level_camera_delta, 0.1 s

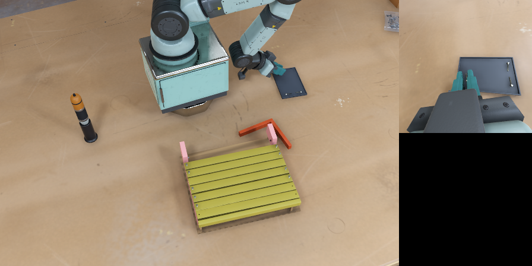R 250 1185 1230, 70 65 30, 38 0 -92, 12. Camera 1219, -4 78 62, 100 5 0

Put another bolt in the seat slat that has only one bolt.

R499504500500500500500
